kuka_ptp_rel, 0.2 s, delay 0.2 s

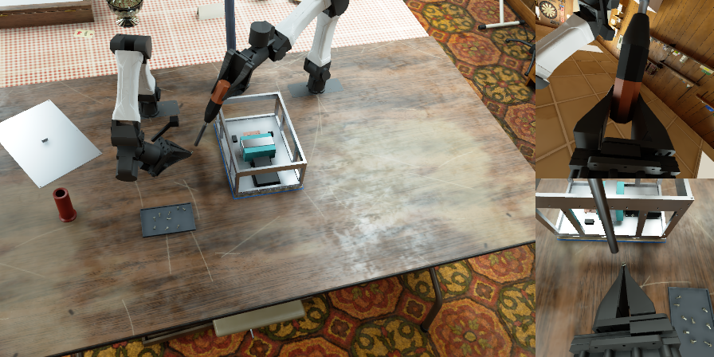R joints -16 20 109 69 42 55, 359 -227 860, 1 77 -63, 98 12 16, 2. L joints 62 -2 119 -32 103 9, 323 -128 1045, 66 -75 7, 75 64 -18, 34. Camera 1401 -410 2071, -58 25 -78, 29 95 9

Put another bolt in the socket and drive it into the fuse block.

R: PTP_REL {A1 -0.03, A2 -0.95, A3 1.72, A4 -0.84, A5 -0.90, A6 0.86}
R: GRIP(0.0)
L: GRIP(23.8)
